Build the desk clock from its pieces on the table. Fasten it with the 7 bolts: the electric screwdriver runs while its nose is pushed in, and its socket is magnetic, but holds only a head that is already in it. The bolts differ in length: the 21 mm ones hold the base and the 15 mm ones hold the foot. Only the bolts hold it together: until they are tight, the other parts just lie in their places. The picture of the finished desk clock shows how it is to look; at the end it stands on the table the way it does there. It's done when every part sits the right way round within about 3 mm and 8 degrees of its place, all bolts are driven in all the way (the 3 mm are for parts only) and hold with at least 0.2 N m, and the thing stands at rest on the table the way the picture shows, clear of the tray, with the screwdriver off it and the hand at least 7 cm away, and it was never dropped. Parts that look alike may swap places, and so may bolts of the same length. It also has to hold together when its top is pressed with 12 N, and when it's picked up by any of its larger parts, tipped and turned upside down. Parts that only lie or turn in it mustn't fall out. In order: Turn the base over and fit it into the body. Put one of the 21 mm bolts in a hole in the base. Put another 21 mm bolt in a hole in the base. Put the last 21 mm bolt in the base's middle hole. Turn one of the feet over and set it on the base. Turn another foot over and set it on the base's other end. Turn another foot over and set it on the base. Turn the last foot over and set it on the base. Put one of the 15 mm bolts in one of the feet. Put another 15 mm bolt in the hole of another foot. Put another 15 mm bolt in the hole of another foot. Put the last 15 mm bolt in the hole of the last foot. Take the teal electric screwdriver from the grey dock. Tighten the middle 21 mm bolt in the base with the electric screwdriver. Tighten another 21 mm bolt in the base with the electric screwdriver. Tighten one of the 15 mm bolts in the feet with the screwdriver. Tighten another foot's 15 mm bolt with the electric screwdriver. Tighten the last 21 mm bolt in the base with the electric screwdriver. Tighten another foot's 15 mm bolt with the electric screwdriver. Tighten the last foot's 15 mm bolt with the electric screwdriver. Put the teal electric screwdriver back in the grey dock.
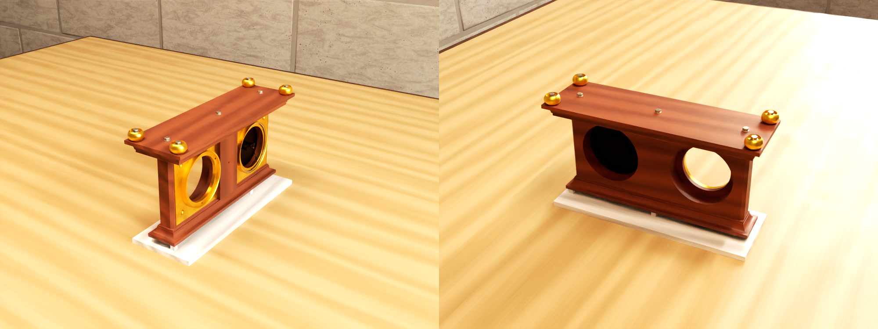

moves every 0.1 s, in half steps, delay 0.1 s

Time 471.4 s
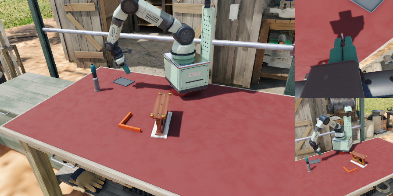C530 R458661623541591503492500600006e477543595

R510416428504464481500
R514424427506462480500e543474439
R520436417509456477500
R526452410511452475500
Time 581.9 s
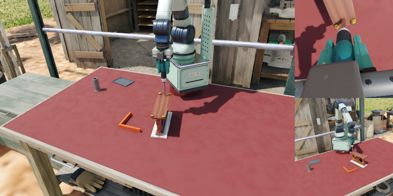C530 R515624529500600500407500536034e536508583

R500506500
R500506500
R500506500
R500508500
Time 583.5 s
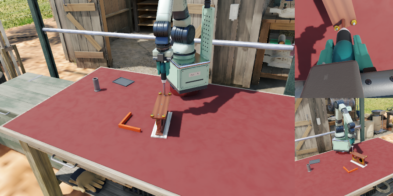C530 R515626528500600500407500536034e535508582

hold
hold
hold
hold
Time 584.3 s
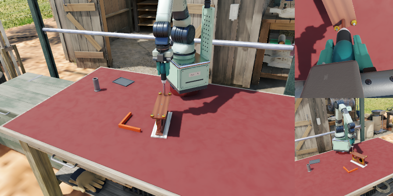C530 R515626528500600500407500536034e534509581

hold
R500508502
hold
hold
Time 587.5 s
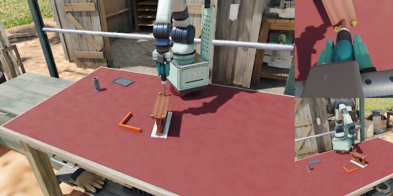C530 R515628528500600500407500536034e534509580

hold
hold
hold
R500508502
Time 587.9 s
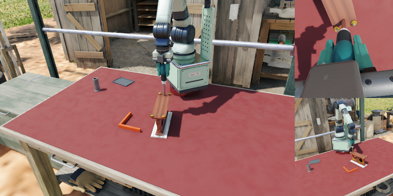C530 R515628528500600500407500536034e534509580

hold
hold
hold
hold
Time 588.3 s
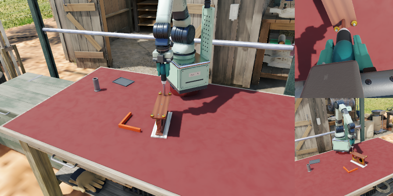C530 R515628529500600500407500536034e534509580

hold
hold
Re484504500
hold
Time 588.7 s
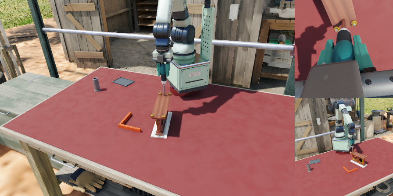C530 R515628529500600500407500536034e534509580

hold
hold
R500504500
R500472500
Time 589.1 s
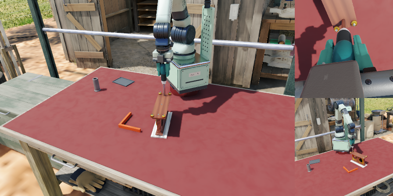C530 R515628529500600500407500536034e532509581

R500434502
R500438502
hold
R500494500
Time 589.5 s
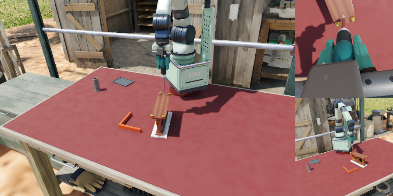C530 R515618529500600500407500536034e537507587

hold
hold
hold
hold
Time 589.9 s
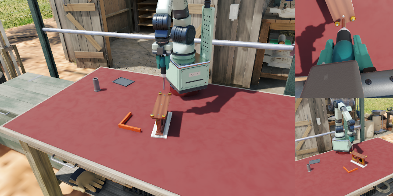C530 R515618529500600500407500536034e537507587

hold
hold
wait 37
R502498500
R508498500
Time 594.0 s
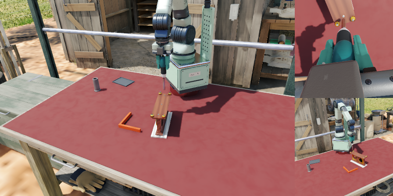C530 R515618529500600500407500536034e537507587

R517498502
R523498503
R526496504
R524496505
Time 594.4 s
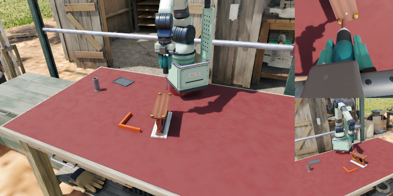C530 R519618529500600500407500536034e538506588

R519496504
R513498501
hold
hold
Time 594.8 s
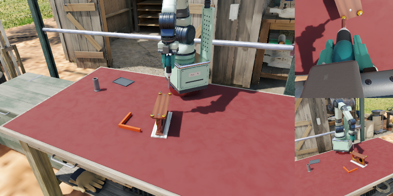C530 R522617530500600500407500536034e540506589

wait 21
R500500500500502500500
R500504502500506500500
R501508504500512500500
R501514504500518500500
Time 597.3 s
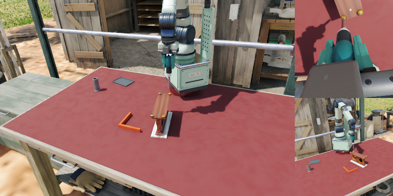C530 R522618530500600500408500539034e540506589

R503516503500520500500
R503514503500514500500
R501508504500508500500
R499504502
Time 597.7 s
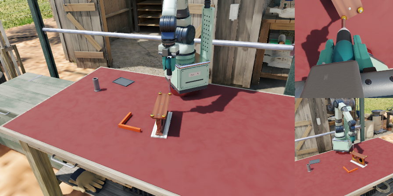C530 R523621531500600500413500549034e539506587

R500502500
R500502500
hold
hold
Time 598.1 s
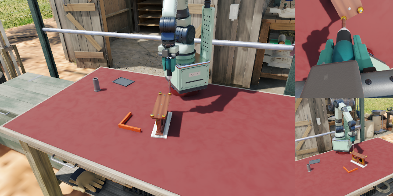C530 R523622531500600500413500550034e539506587

hold
hold
hold
hold
hold
hold
hold
hold
hold
R498498499
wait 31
R500500500
R500504500
R500506500
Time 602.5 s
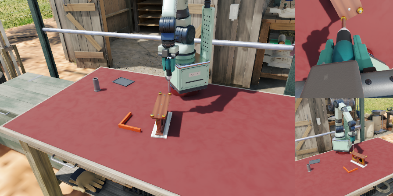C530 R522622531500600500413500550034e539506587

R500504500
hold
hold
hold
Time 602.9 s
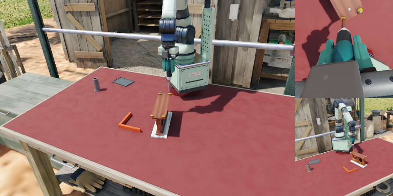C530 R523623531501600500413500550034e538507586

hold
hold
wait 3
R502502500
R502504501
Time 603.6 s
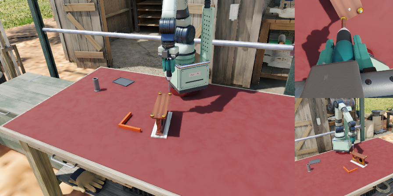C530 R522623531501600500413500550034e538507586

R502506501
hold
R500506500
R500506500
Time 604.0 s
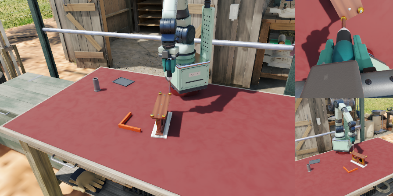C530 R523624531500600500413500550034e538507586

R500508500
hold
hold
hold
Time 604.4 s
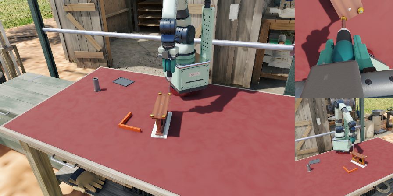C530 R523624531500600501413500550034e538507585

R500506500
R500508500
hold
hold
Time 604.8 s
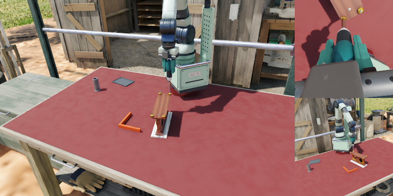C530 R523624531500600501413500550034e538507585

hold
hold
R500508502
hold
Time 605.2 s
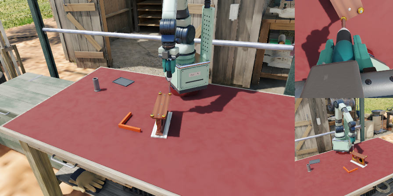C530 R523624531500600501413500550034e538507585

hold
R500506500
hold
R500508500
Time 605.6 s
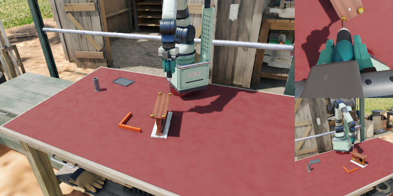C530 R523625531500600500413500550034e538507585

hold
hold
hold
hold
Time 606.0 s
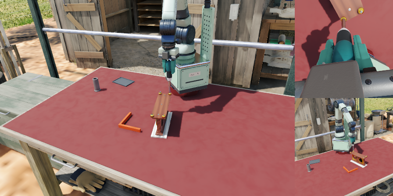C530 R523625531501600501413500550034e537507585

hold
R500508502
hold
hold
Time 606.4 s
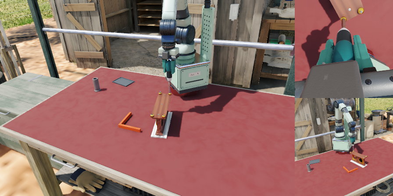C530 R523625531500600501413500550034e537507585

hold
hold
R500508500
hold
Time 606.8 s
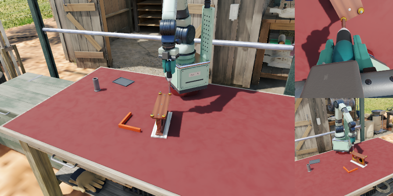C530 R523625531500600500413500550034e537507585

hold
hold
hold
hold
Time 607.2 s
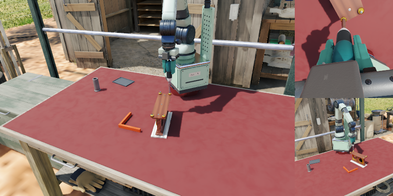C530 R523625531501600501413500550034e537507585

hold
R500508500
hold
hold
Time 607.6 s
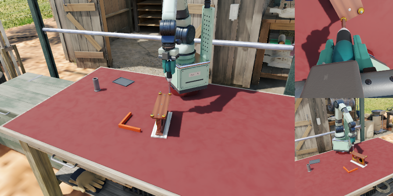C530 R523625531501600501413500550034e537507584

hold
hold
hold
R500508502
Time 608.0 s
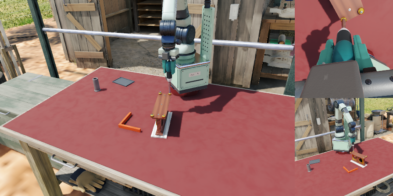C530 R523626531501600501413500550034e537507584

hold
R500506500
hold
hold
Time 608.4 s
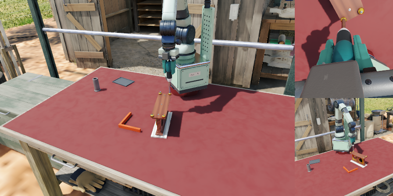C530 R523626531500600500413500550034e537507584

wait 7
R500504500
R500472500
R500434500
R500440500
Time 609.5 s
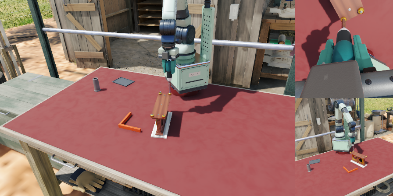C530 R523623531501600501413500550034e538507586

R500470500
hold
hold
hold
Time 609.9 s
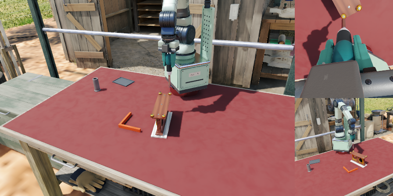C530 R523616531500600500413500550034e542505591

hold
hold
hold
hold
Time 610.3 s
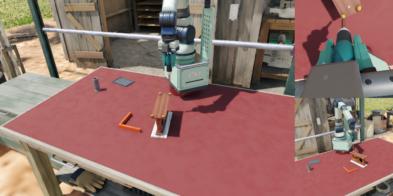C530 R523616531500600500413500550034e542505591

hold
hold
hold
hold
